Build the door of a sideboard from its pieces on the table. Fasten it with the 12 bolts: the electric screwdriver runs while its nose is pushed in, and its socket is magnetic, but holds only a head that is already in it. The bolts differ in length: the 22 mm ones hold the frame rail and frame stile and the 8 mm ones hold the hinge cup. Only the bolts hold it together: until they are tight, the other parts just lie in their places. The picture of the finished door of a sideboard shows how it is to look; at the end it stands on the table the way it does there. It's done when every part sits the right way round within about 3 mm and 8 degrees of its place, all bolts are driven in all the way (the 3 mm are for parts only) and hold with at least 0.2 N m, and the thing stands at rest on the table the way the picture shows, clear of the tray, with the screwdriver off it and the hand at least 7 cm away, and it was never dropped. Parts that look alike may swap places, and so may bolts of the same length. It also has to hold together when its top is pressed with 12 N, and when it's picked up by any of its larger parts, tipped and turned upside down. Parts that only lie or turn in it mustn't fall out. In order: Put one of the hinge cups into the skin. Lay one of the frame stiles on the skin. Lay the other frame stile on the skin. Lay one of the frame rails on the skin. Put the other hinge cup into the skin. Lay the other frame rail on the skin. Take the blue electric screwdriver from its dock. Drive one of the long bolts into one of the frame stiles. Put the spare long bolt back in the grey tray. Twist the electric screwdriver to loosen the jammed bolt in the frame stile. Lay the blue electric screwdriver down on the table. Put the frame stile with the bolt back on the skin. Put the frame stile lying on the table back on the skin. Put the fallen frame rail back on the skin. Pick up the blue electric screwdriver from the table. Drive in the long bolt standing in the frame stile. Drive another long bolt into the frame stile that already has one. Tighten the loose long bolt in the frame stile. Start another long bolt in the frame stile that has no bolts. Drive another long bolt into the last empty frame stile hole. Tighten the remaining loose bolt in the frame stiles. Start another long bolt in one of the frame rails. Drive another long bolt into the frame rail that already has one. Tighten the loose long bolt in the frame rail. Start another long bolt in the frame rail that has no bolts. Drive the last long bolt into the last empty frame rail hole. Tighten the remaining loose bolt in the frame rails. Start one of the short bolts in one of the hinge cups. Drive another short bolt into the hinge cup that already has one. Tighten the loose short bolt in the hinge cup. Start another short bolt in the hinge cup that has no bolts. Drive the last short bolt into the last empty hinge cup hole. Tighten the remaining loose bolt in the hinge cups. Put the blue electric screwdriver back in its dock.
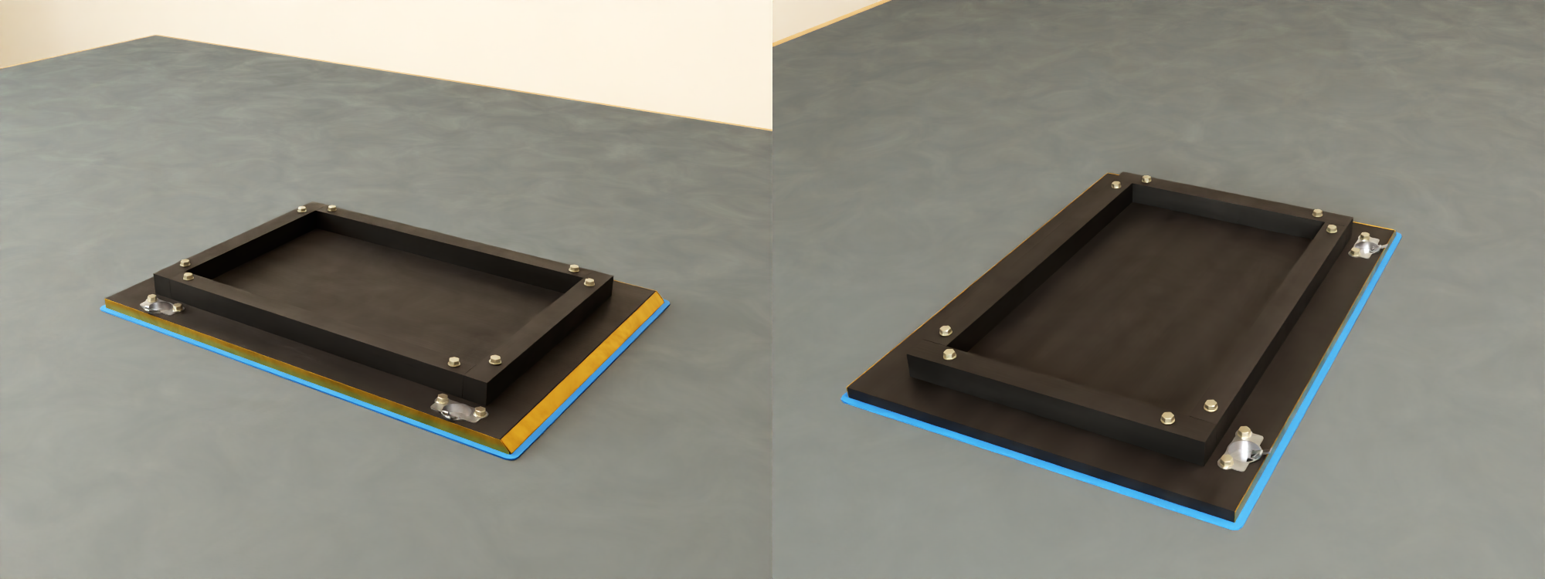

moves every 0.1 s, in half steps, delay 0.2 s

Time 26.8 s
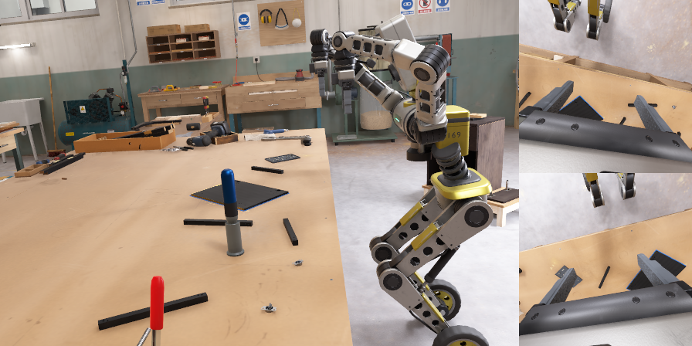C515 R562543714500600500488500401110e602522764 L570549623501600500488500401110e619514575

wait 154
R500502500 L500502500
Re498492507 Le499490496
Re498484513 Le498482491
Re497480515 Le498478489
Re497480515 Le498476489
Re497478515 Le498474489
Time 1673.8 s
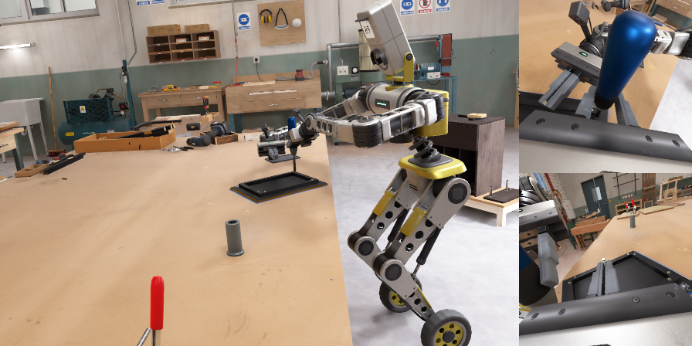C515 R511598690513512402401500487002e562584786 L528591708462551578590501543035e580564601

hold
hold
L496520498
L501520502497500497500
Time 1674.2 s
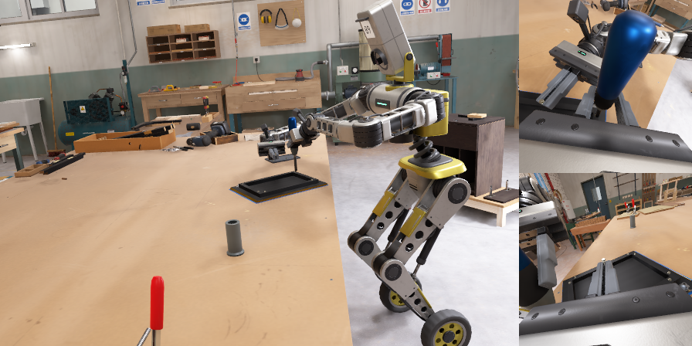C515 R511598690513512402401500487002e562584786 L529591708463552577590500543035e580564601

hold
hold
hold
hold
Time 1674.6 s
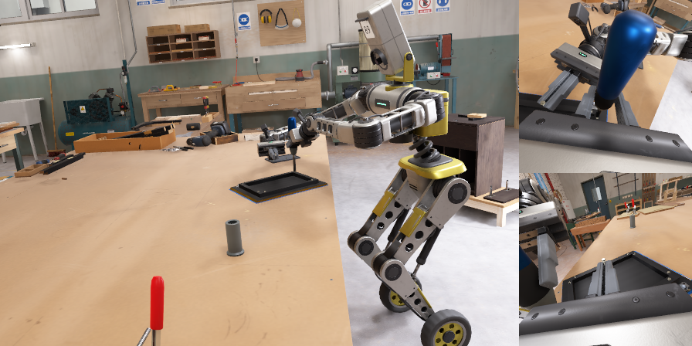C515 R511598690513512402401500487002e562584786 L529591709463550578590500543035e580565601

hold
hold
L504520499
hold
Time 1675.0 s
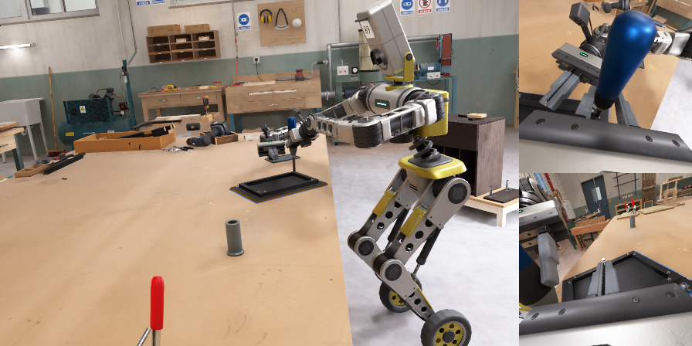C515 R511598690513512402401500487002e562584786 L528591708462550578590501543035e580564600

hold
hold
hold
hold
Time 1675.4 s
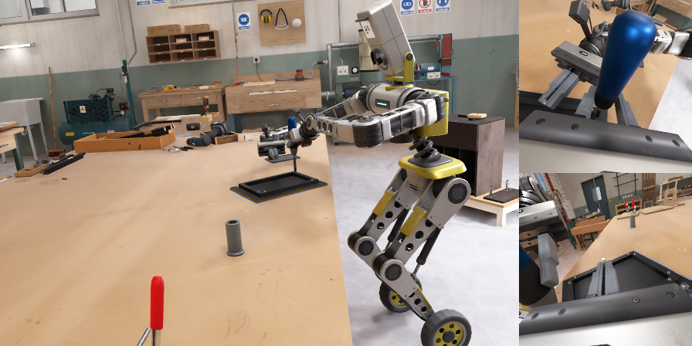C515 R511598690513512402401500487002e562584786 L529591708462551577590501543035e580564601

hold
hold
hold
hold
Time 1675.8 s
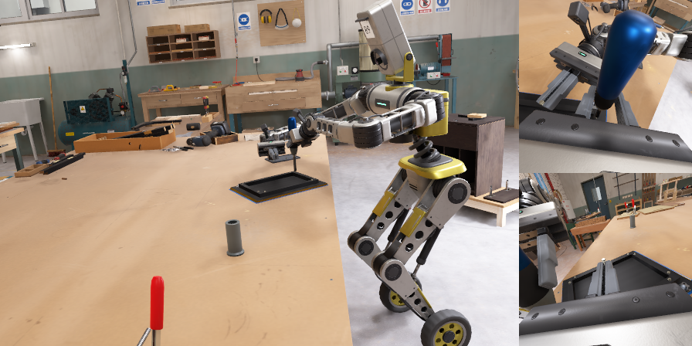C515 R511598690513512402401500487002e562584786 L529591708463550578590500543035e580565601

hold
L504522499
hold
L500522494
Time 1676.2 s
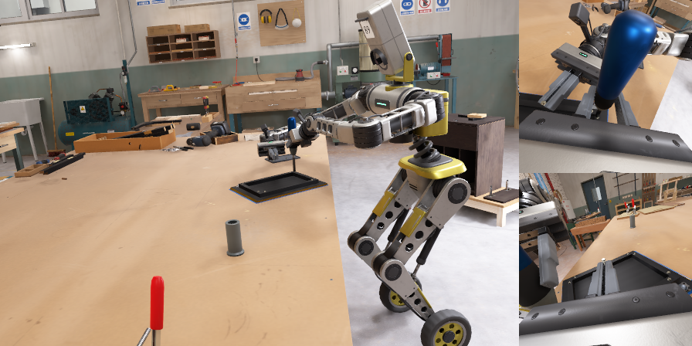C515 R511598690513512402401500487002e562584786 L529591708462550578590500543035e580565601

hold
hold
L503522503
hold
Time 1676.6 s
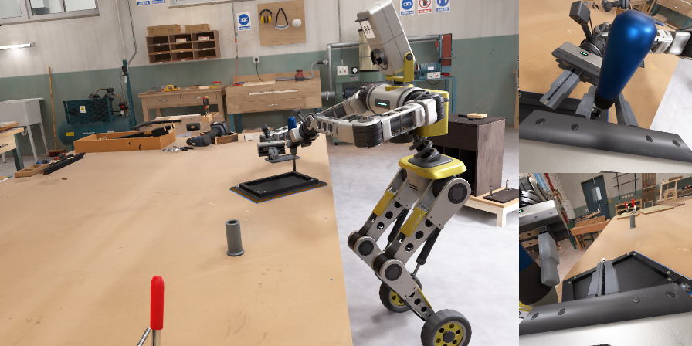C515 R511598690513512402401500487002e562584786 L528591708462551577590501544035e580564600

hold
hold
hold
hold
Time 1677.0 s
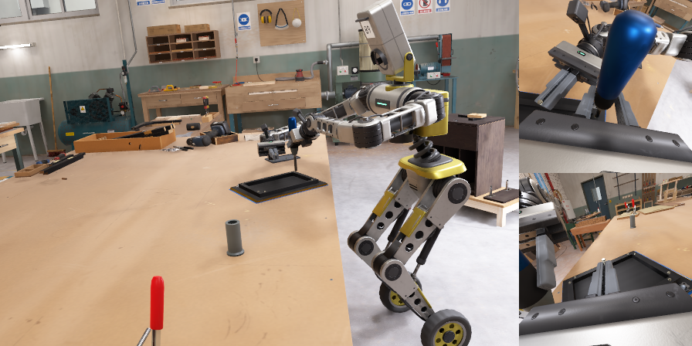C515 R511598690513512402401500487002e562584786 L529591708464551578590499543035e580564601

hold
L504522499
L502520493
L496516495
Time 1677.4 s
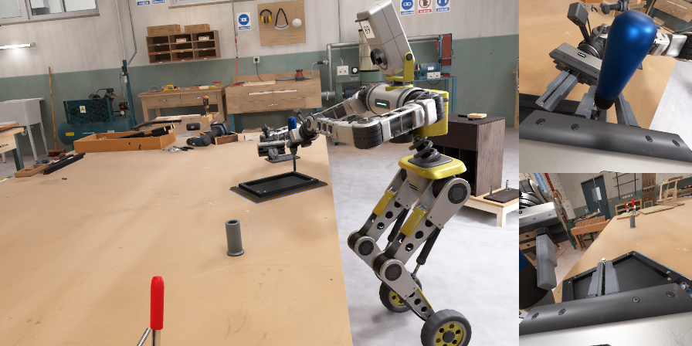C515 R511598691513512402401500487002e562584786 L529591709463550579590499543035e580565601

L498512501
L503508503
L503506500
L502508496
